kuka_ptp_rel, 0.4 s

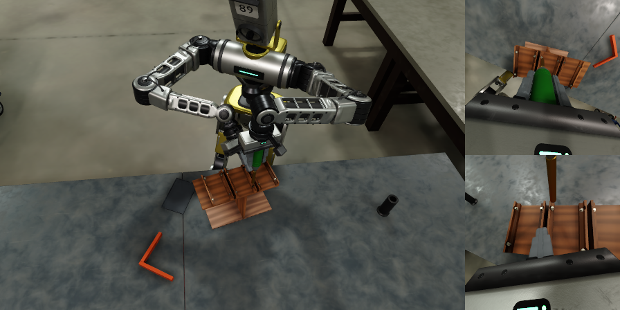R joints 90 19 -95 117 -129 54 55, 397 113 980, 40 60 -70, 84 -55 1, 0. L joints 115 34 -93 89 -70 101 98, 457 147 1114, 0 0 -100, 66 -75 0, 33. Torso joints 400. Base. Camera 1042 269 1880, -59 -20 -78, -36 93 3

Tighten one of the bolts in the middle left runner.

L: PTP_REL {A1 -1.80, A2 0.77, A3 -0.75, A4 1.86, A5 -1.44, A6 -2.07, A7 0.52}
L: GRIP(0.0)
